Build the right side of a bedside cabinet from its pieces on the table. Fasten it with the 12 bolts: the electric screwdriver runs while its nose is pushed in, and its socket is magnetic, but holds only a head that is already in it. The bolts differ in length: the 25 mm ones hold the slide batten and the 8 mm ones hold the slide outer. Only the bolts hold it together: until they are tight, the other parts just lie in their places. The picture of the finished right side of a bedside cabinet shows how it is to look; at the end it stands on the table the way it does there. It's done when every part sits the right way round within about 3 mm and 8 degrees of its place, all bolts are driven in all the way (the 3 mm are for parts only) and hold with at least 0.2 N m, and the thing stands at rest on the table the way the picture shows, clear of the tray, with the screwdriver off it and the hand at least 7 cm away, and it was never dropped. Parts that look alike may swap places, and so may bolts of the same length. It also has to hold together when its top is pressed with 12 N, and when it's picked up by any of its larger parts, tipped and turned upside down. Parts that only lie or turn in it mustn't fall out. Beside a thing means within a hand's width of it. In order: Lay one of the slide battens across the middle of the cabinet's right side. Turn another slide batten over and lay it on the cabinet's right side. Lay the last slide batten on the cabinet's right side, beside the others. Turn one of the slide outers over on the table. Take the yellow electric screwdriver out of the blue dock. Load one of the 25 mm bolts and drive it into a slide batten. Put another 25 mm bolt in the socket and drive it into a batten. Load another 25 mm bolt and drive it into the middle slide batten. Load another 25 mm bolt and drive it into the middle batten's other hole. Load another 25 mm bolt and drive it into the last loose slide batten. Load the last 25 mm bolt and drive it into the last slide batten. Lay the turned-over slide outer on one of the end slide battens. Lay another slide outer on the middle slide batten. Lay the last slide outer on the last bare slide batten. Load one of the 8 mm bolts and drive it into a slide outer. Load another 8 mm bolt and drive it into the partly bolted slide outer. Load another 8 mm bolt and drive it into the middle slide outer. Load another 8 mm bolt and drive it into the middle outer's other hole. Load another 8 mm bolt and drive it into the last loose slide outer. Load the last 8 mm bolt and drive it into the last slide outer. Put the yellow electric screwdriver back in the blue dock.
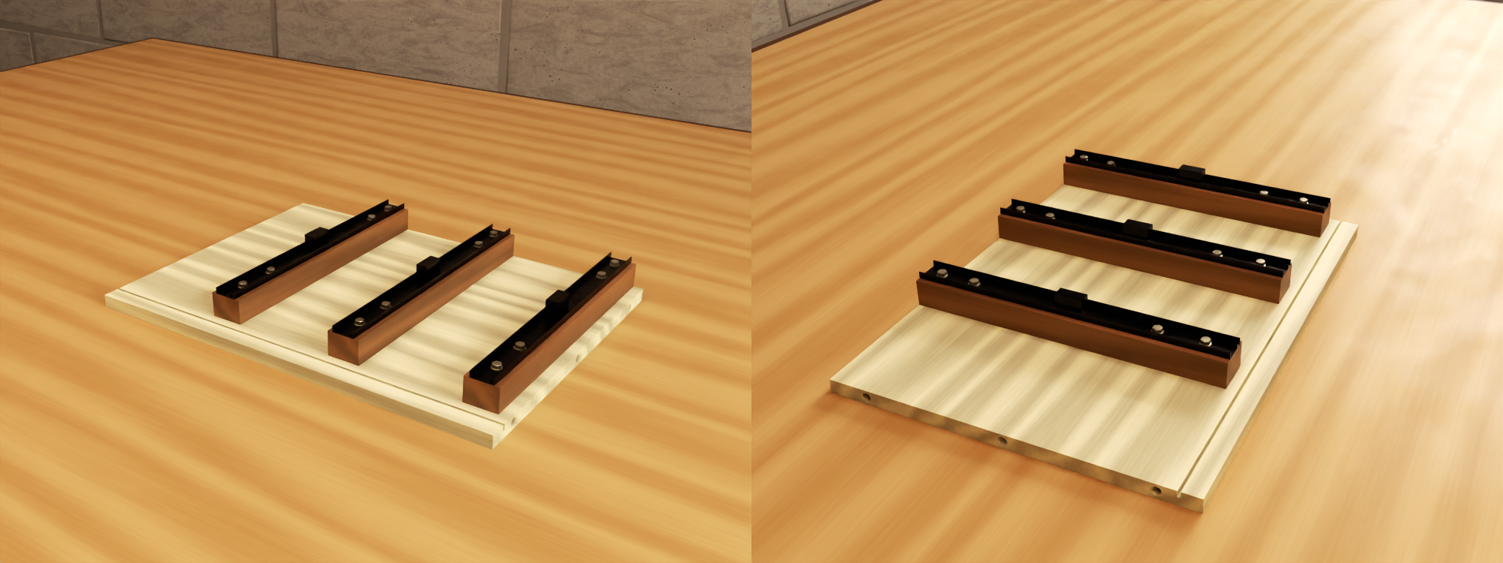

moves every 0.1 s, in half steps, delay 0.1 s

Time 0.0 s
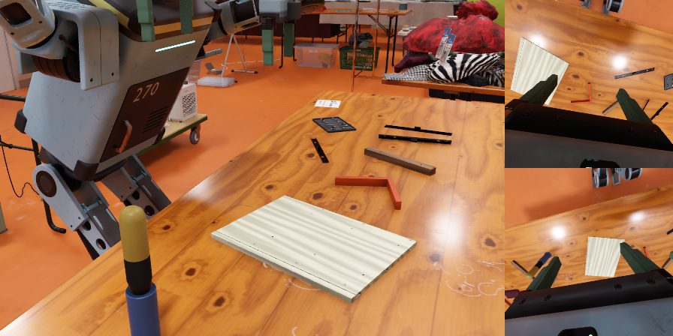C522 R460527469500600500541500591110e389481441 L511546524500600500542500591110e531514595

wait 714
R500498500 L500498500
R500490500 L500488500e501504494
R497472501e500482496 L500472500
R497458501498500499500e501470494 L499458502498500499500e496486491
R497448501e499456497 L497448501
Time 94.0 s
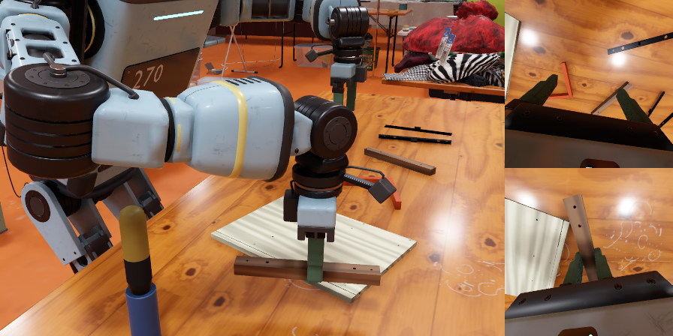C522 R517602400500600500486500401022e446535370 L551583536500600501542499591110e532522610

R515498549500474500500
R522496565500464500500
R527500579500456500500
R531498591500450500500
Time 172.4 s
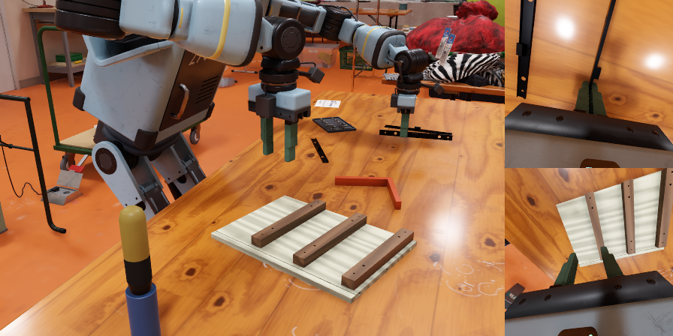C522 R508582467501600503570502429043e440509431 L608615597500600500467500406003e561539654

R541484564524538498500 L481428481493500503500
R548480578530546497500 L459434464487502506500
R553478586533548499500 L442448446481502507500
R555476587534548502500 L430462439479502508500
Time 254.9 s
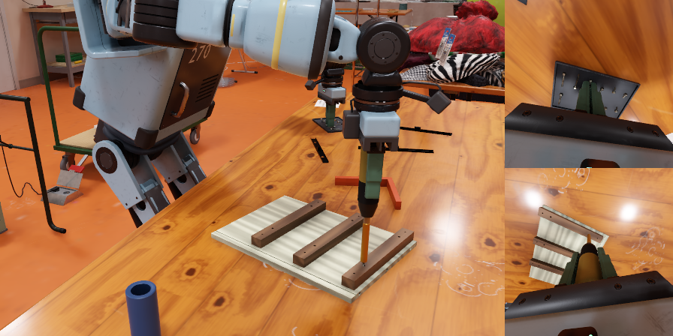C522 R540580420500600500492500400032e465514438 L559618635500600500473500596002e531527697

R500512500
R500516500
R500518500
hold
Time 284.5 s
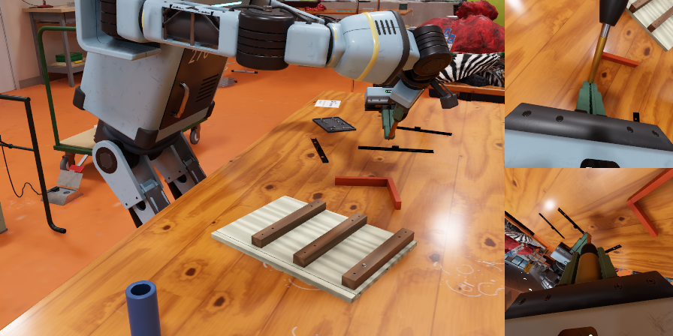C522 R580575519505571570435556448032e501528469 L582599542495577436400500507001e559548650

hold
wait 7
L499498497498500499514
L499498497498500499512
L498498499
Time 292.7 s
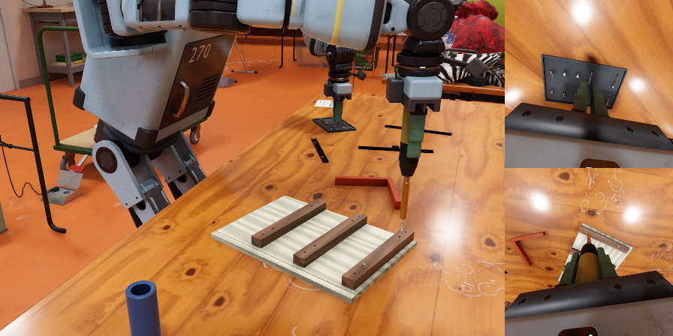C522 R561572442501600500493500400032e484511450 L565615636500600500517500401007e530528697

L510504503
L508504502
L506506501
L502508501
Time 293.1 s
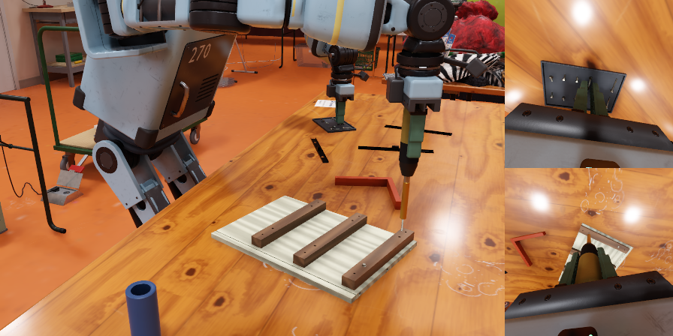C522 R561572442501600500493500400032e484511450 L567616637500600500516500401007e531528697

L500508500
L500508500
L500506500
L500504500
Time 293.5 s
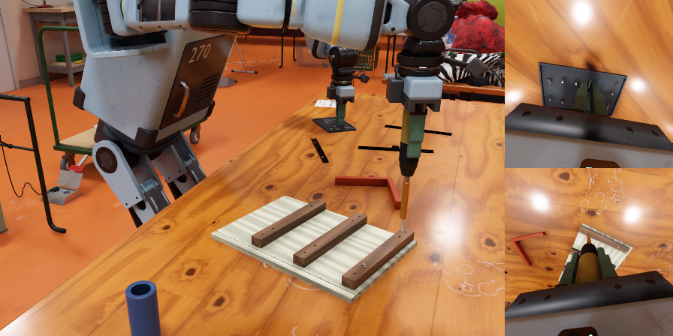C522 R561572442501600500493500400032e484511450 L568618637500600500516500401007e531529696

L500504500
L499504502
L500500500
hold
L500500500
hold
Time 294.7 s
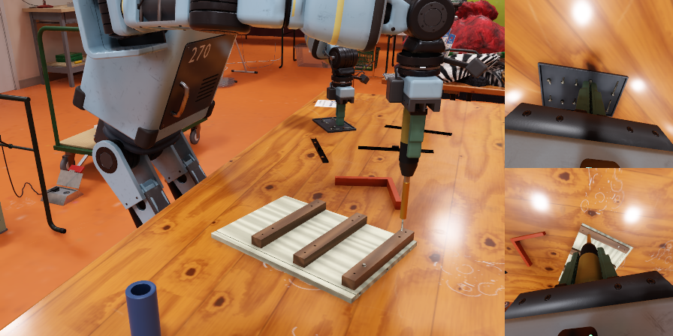C522 R561572442501600500493500400032e484511450 L568618637500600500516500401002e531529696

hold
hold
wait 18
R497502501
R496508502
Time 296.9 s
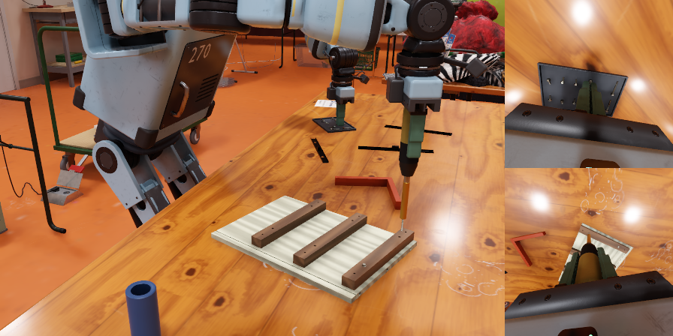C522 R561572442501600500493500400032e484511450 L568618637500600500516500401002e531529696

R497510501
R498508499
R498508499
R500510500
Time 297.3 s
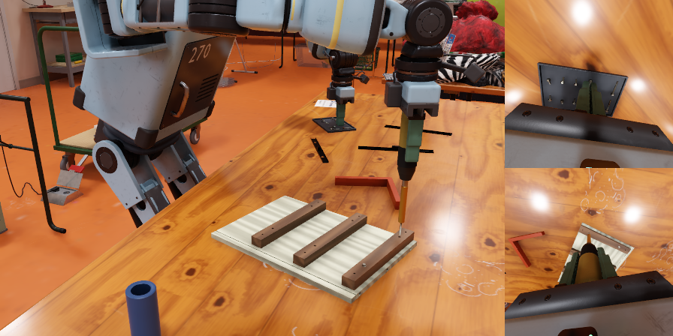C522 R561574442501600500493500400032e484512449 L568618637500600500516500401002e531529696

R500510500
R500508500
R500508500
R500510500
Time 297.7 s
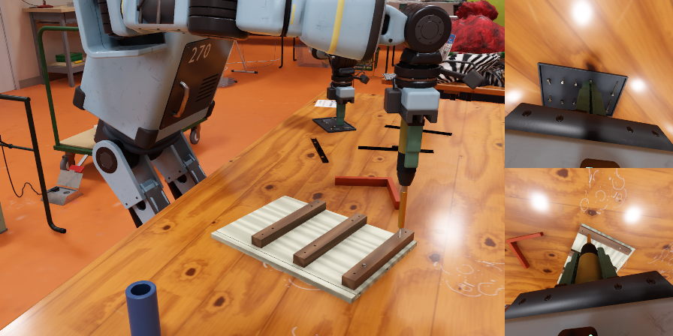C522 R561577442501600500493500400032e484513449 L568618637500600500516500401002e531529696

R499510502
R500508500
hold
hold
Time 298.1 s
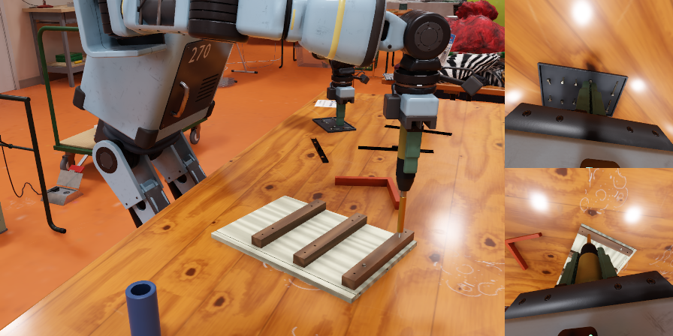C522 R561579442501600500493500400032e484515449 L568618637500600500516500401002e531529696

hold
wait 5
R499502502
R499506502
R497510501
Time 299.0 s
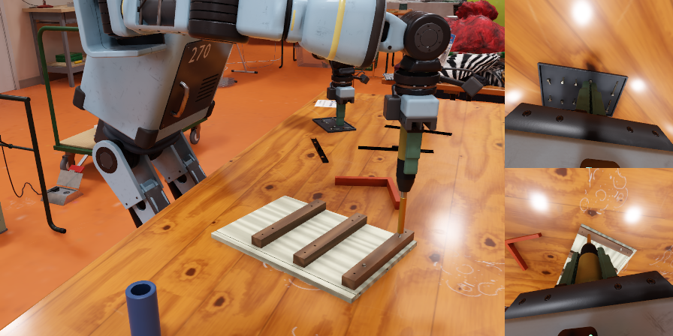C522 R561580442501600500493500400032e484515449 L568618637500600500516500401002e531529696

R498512499
R498516499
R498518499
R498518499
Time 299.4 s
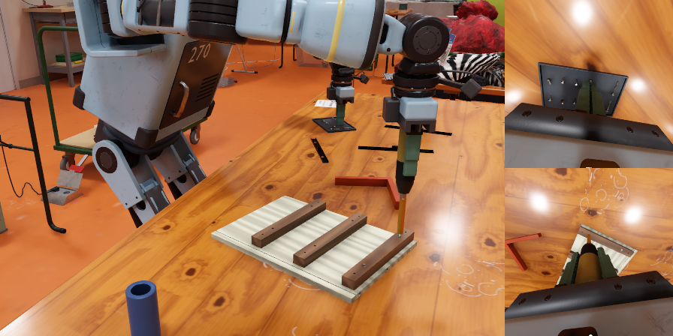C522 R561580443501600500493500400032e484515449 L568618637500600500516500401002e531529696

R500516500
R500518500
hold
R500518500
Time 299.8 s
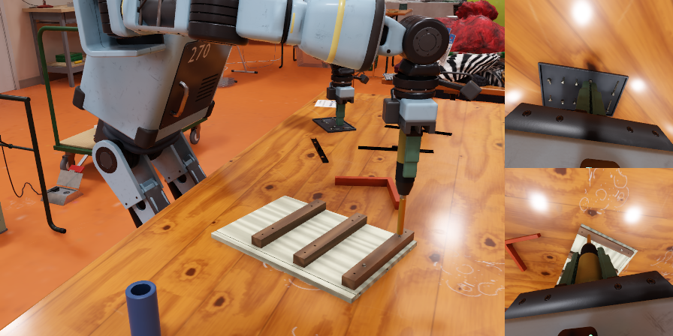C522 R561581442501600500493500400032e484516449 L567618637500600500516500401002e531529696

hold
R499518502
R499520502
R500520500
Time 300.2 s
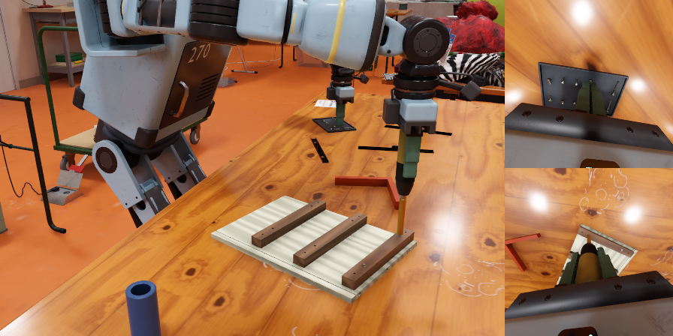C522 R561581443501600499493499400032e484516449 L567618637500600500516500401002e531529696

hold
R500522500
hold
hold
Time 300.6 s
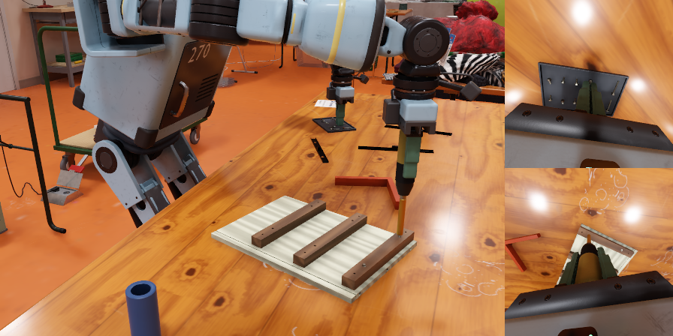C522 R561581443501600499493500400032e485516450 L567618637500600500516500401002e531529696

hold
hold
hold
hold
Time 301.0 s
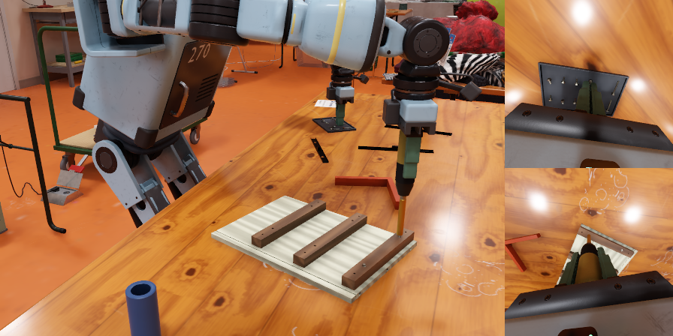C522 R561581443501600499493499400032e485516450 L567618637500600500516500401002e531529696

R501522498
hold
hold
hold
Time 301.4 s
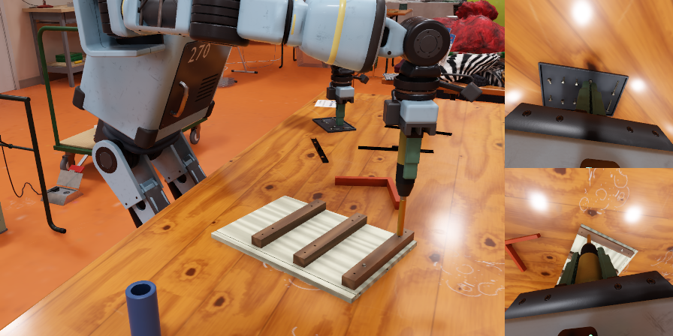C522 R561581442500600500492500400032e485516450 L567618637500600500516499401002e531529696

R500522500
hold
hold
hold
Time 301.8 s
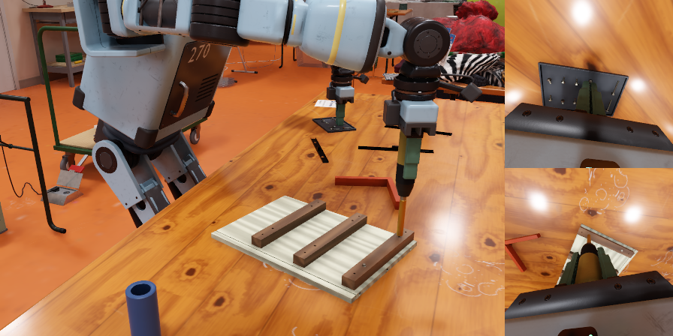C522 R561582442500600500492500400032e485516450 L567618637500600500516499401002e531529696

hold
hold
R498522499
hold
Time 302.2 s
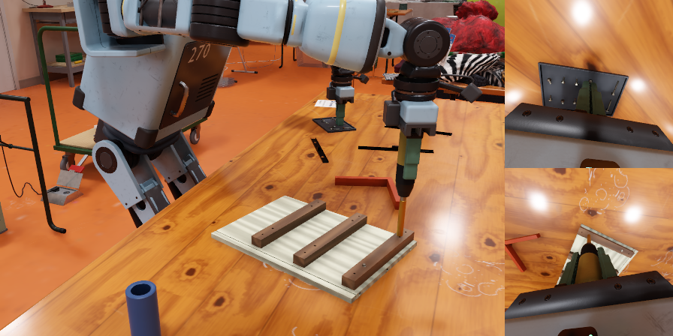C522 R561582442500600500492500400032e485516450 L567618637500600500516500401002e531529696

R500522500
hold
hold
hold
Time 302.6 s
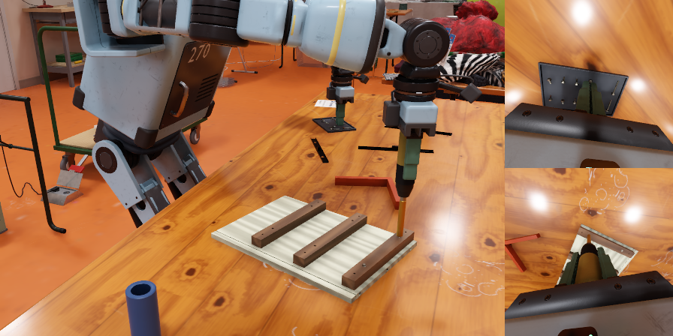C522 R561582442500600500492500400032e485516450 L567618637500600500516499401002e531529696

R500522500
hold
R500522500
hold
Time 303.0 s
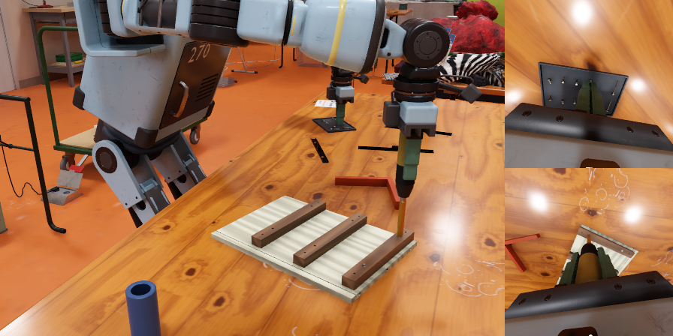C522 R561582442500600500492500400032e485516450 L567618637500600500516499401002e531529696

hold
R500522500
hold
R500522500
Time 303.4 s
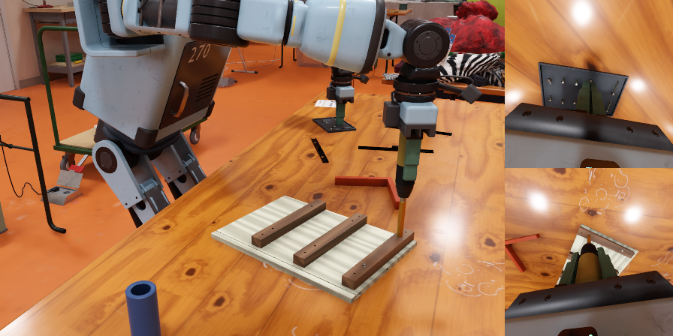C522 R561582442500600500492500400032e485516450 L567618637500600500516499401002e531529696

hold
R500524500
hold
hold
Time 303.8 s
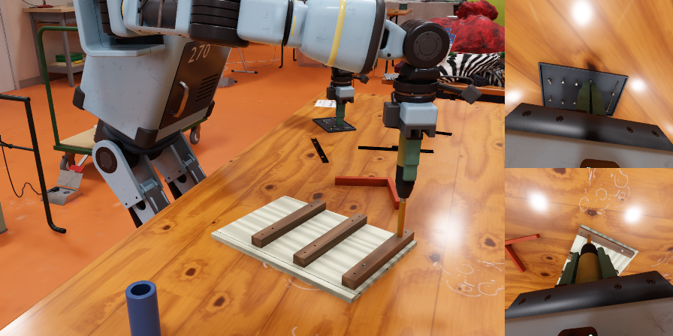C522 R561582442500600500492500400032e485516450 L567618637500600500516499401002e531529696

hold
hold
hold
hold
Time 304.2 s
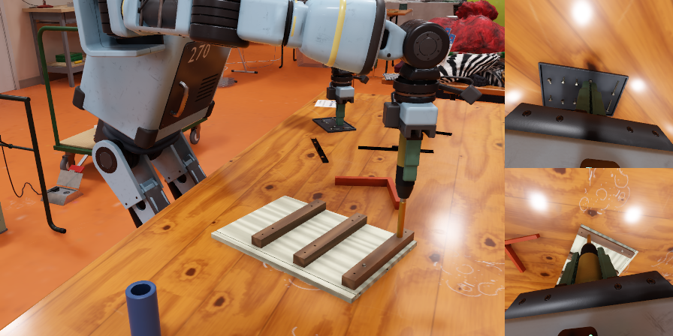C522 R561582442500600500494500400032e485517450 L567618637500600500516499401002e531529696

R500524500
hold
hold
hold
hold
hold
hold
hold
R500526500
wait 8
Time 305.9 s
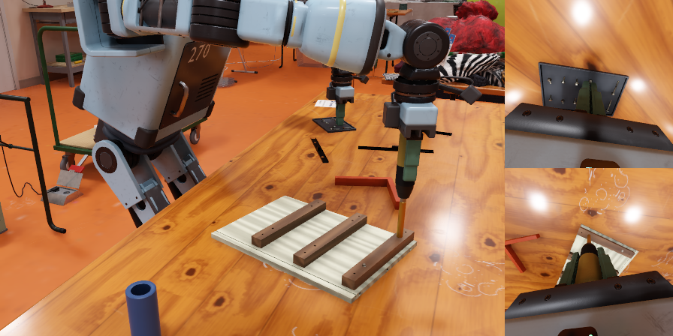C522 R561582442500600500492500400032e485517450 L567618637500600499516499401002e531529696

hold
hold
hold
hold
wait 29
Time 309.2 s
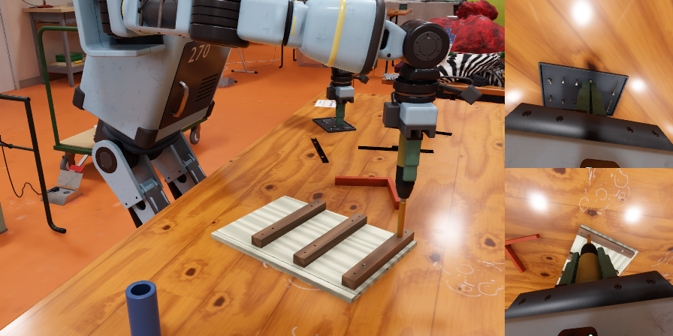C522 R561582442500600500492500400032e485517450 L567618637500600499516499401002e531529696

hold
hold
hold
hold
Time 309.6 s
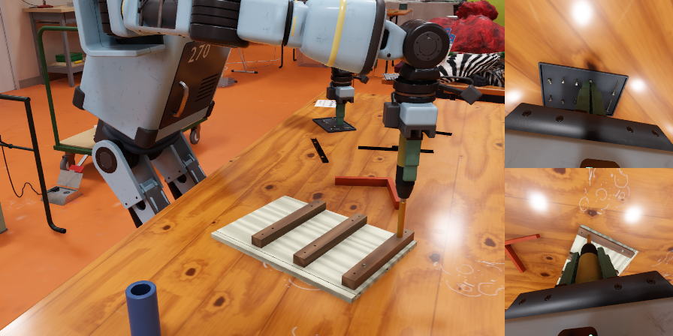C522 R561582442500600500492500400032e485517450 L567618637500600499516499401002e531529696

hold
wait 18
R500522500 L501496498
R500514500 L501482498
R499504502 L502468492500504500500
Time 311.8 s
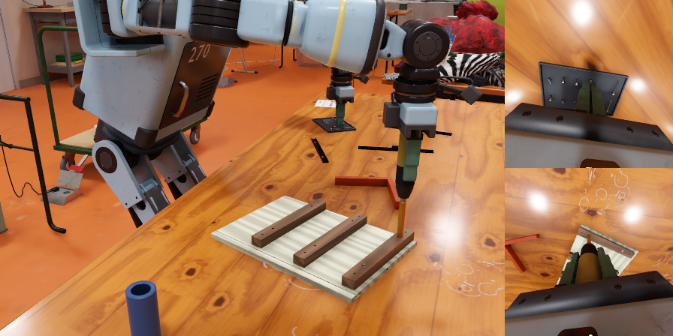C522 R561582443500600500492500400032e485516450 L567617637500600500516499401002e531529697

R499496502 L503462479496512500500
R502496504499500502500 L504464458491524499500
R508500510492500509500 L509476431486538496500
R516500519483500516500 L512488407480550495500
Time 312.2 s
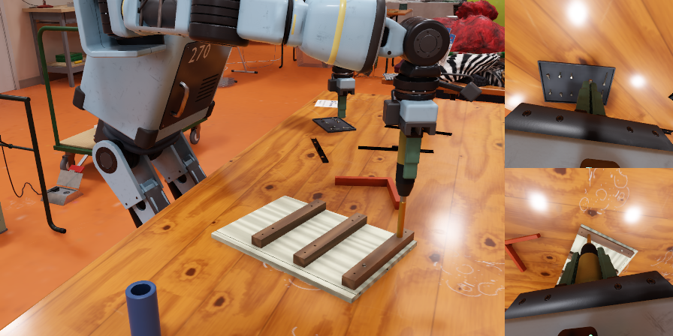C522 R561581443500600499493499400032e485516450 L568610632501600496507496400002e531528697

R521504527478500522500 L515490397478556494500
R525506529474500524500 L516488395478556494500
R525510529474500524500 L517490398477554491500
R524508526478500522500 L515490406478550489500
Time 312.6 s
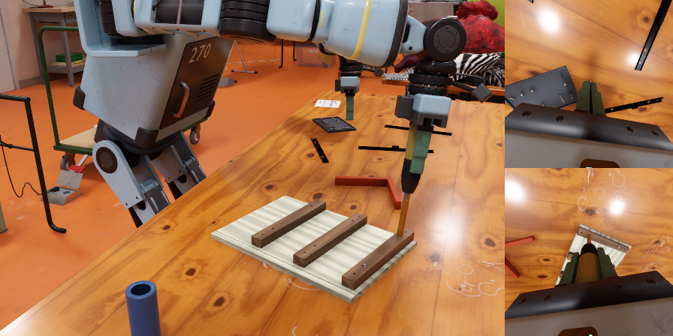C522 R565582447485597483494482402032e498516463 L571607611500598481467482407002e539534689

R516498519483500516500 L514490419481542489500e530516462
R511480513489498510500 L510490433486534489500
R504456505 L506492452489526491500
R502448515505496499500 L505496461490520494500
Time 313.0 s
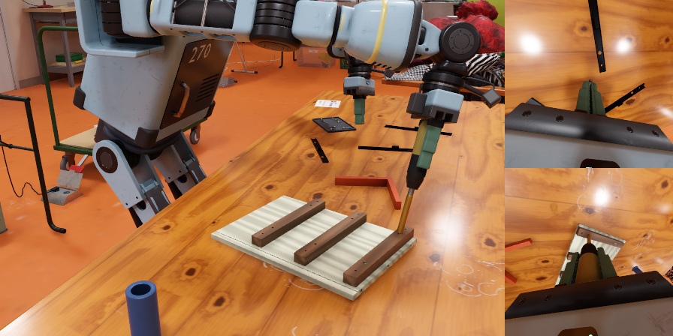C522 R569581452473592471497470405032e509521482 L574605593499595468437474426002e546539681

R506456544529488494500 L507496457489522491500
R509470573548478490500 L506494443488530488500
R513482590558474486500 L512490423484538483500
R516484596560472485500 L515488406479544480500
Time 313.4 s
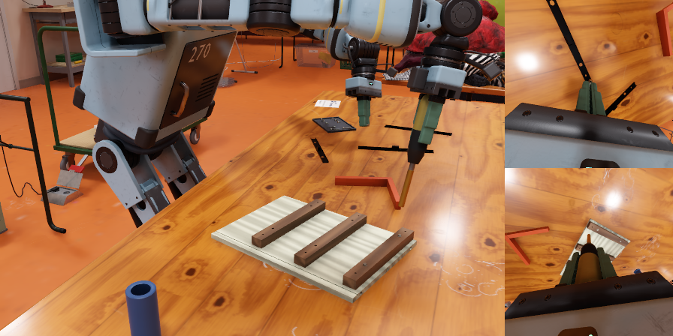C522 R571572463481598491508492401032e504514474 L576603580499591459421474445002e550543673

R517484599560472482500 L516488395478548475500
R516482601560472478500 L516488395477548472500
R516482601559472472500 L514488399477546472500e524518437
R516480601558474470500 L514490408478542475500
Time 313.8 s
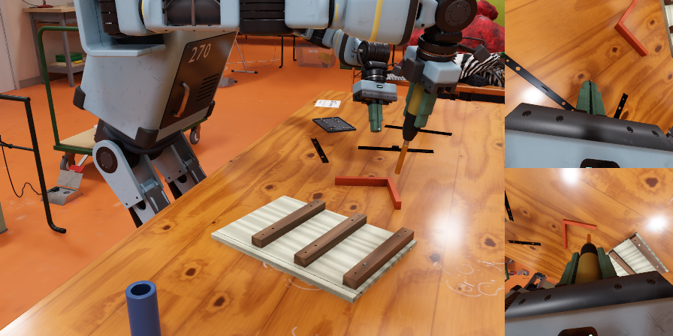C522 R575568485493595531530532410032e501517468 L579601558498583445403485481002e556548659

R514480597557476467500 L511492427483534478500
R511484593552478468500 L508494449487524483500
R510500581538484476500 L505494468490514489500
R508512563525490485500 L503496483494508494500
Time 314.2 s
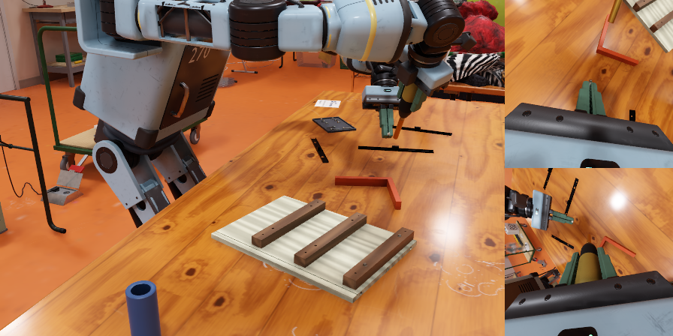C522 R577565503504579562552551432032e498524464 L581599544496577437400497504002e558550652

R506518541
R503516523
R499506509 L498500499
hold
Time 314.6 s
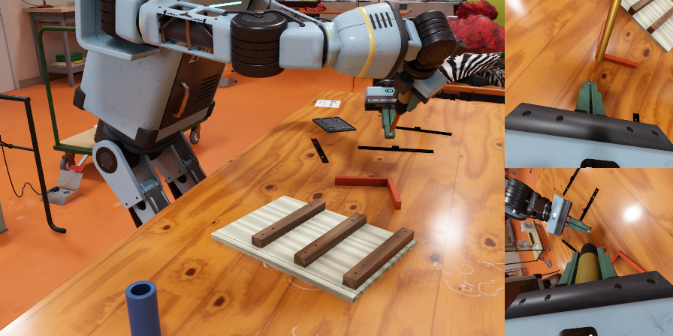C522 R579569513505571570559555440032e499530466 L582598542495576435400500507002e558551650

R500500500
hold
hold
hold
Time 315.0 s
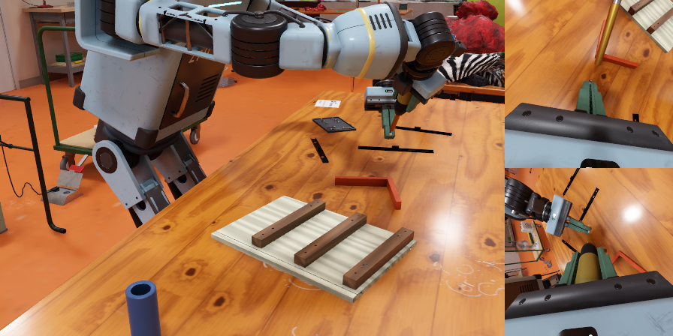C522 R579569513506571570558555440032e499530466 L582598542495576435400500507002e558551650

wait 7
R500500500e500494500
R502506508
R504510516
R505514522
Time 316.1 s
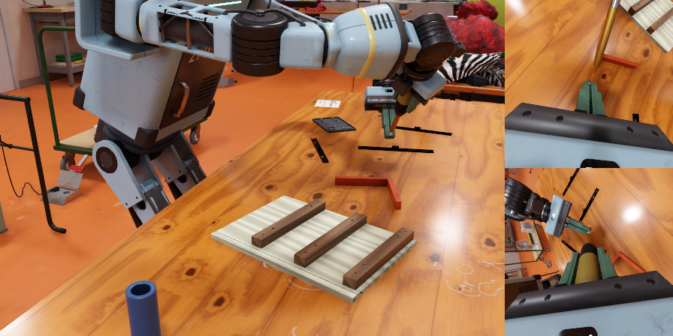C522 R579570514506571570559555440032e499529467 L582598542495576435400500507002e558551650

R505512519
R503512514
R500508507 L500498500
R500504504
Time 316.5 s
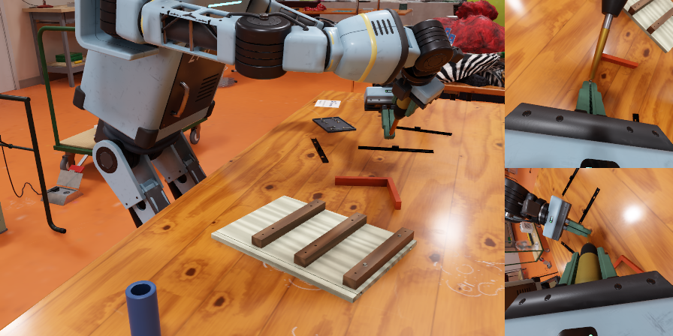C522 R580573518505571570558555440032e500531469 L582599542495576435400500507002e558551650

R500502504
R499500506
R500498504
R501498503503498499500
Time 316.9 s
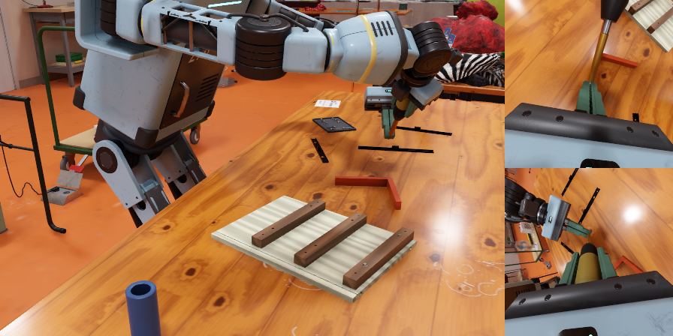C522 R580573519506571570558554440032e501531469 L582598542495576435400500507002e558551650

R502500501
R500502500
R498502499
hold
